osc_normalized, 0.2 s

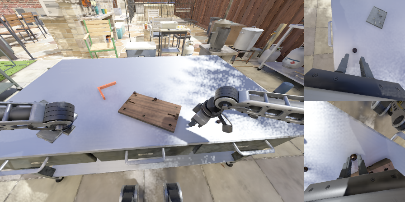R 389 -215 25, 20 17 -97, -66 75 0, 19. L 349 376 61, 20 61 -77, 95 -30 0, 33. Base. Head -2 45. Camera 121 -3 450, 71 -3 -71, -4 -100 0

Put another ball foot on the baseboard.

[0.036, 0.019, 0.145, 0.002, 0.008, -0.014, 0.73, 0.000, 0.000, 0.000, 0.000, 0.000, 0.000, 0.40, 0.000, 0.000, 0.000, 0.000, 0.000]
